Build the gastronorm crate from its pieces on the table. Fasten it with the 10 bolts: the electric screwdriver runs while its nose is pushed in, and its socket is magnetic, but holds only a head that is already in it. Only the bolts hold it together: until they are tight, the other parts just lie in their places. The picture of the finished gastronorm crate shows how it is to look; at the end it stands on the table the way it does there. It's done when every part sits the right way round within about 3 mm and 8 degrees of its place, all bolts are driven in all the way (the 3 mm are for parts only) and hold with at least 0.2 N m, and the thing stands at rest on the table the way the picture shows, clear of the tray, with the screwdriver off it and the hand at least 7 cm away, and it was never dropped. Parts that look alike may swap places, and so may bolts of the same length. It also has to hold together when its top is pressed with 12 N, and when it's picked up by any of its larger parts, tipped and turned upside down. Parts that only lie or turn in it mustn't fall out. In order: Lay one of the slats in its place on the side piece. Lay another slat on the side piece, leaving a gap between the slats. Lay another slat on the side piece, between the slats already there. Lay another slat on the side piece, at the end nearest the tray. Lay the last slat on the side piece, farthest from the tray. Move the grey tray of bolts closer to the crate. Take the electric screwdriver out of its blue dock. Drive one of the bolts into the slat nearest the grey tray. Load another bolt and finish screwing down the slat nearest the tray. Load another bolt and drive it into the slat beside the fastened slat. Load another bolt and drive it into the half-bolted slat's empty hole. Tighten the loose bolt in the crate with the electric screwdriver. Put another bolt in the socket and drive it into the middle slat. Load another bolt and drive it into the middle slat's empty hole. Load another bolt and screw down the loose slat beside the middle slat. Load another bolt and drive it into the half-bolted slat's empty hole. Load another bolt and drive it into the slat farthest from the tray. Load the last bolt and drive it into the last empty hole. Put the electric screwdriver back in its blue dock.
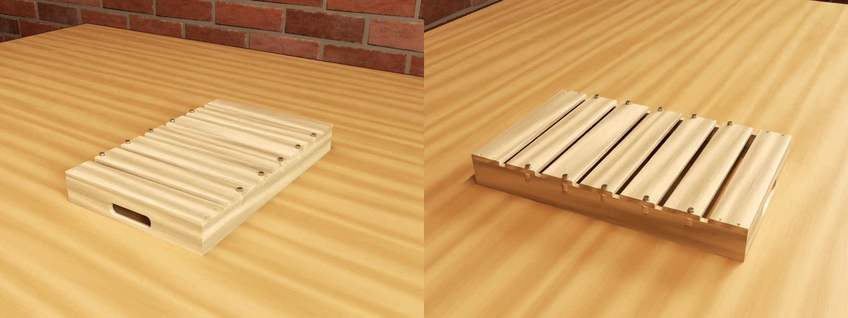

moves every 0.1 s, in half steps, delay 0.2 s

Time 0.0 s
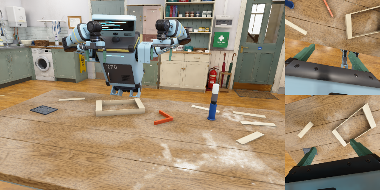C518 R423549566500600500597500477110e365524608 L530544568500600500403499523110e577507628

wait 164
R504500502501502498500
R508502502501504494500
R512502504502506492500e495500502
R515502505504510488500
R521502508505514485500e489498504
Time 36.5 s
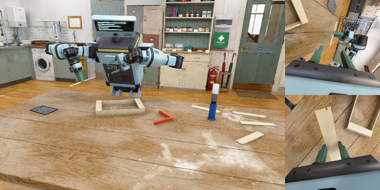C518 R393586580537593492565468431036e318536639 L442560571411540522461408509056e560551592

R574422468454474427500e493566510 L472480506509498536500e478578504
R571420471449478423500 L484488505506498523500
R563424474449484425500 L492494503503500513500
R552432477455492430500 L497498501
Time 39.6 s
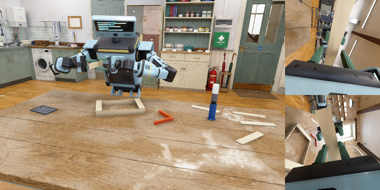C518 R423554567598500478500400500036e323574639 L423554576403500523500400500056e548571588

L500500500500500500460
L500500500500500500460
hold
hold
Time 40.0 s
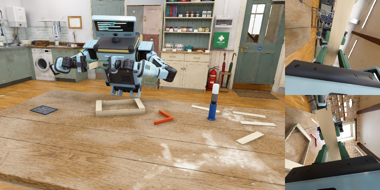C518 R423554567598500478500400500036e323574639 L423554576403500523500400500036e548571588

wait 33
R500500500500500500520
hold
hold
hold
R495500502 L504500500
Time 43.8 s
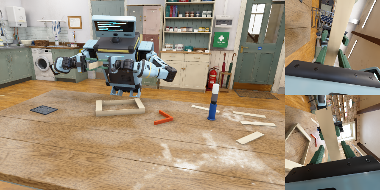C518 R423554567598500478500400500056e323574639 L423554576403500523500400500036e548571588

R479500505 L521502495
R459502510501500503500e476490526 L536510491500500491500
R439506518502500510500 L545534487498500461500e529460504
R429508525504500522500 L547556483493500429500e521426490
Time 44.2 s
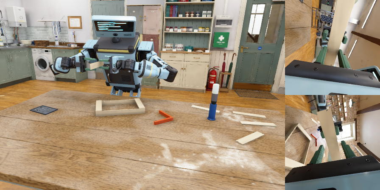C518 R420554568598500478500400500056e322574640 L426554575403500523500400500036e549571589

R425516529509500540500 L552572477493496411500
R425526534514500556500 L559578472493492407500
R424528535516500562500 L561578473493488416500
R421528536515500564500 L561574473495486426500
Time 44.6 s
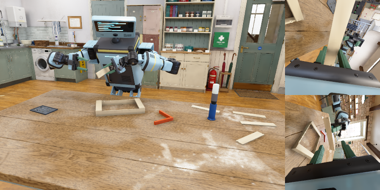C518 R404557574595523478522403495056e313565649 L437567571416550521449414503036e554558588

R420530538515500564500 L561572473496486433500
R419528540517500564500e491442513 L560570474497486440500
R417526539517500564500 L559566476495486448500e480478490
R418524537515500564500 L556564477496486455500
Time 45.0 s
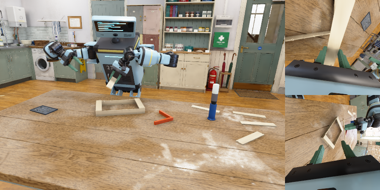C518 R387563582573566483564425484056e308551655 L451583565453587511412453498036e549546585

R417522539515498564500 L555562476495484462500
R417524539515498564500 L555566476496484464500
R426518534514500556500 L548556480495486470500
R438516529513500549500 L539546484497488476500
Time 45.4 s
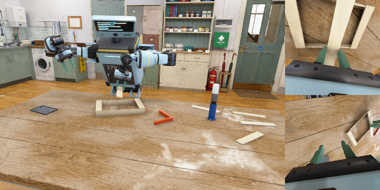C518 R368568590535593492591464478056e308540657 L463597560482598505402483488036e546543583

R452510523511498537500 L529534488497490483500
R469506516505498525500 L521522490496494489500
R487504507503498513500 L511510496
R496502503
